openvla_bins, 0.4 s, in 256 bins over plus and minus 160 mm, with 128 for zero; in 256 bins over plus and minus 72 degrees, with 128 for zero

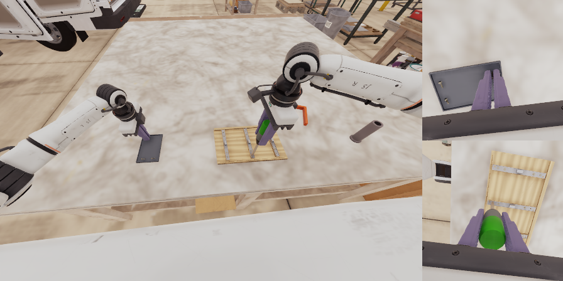R 178 -13 502, -2 56 82, -9 -82 56, 37. L -305 -18 663, -1 46 89, -7 -89 46, 6. Base. Camera 558, 0 -57 -82

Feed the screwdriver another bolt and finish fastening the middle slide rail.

128 128 128 128 128 128 54 129 131 129 128 128 128 8 128 128 128
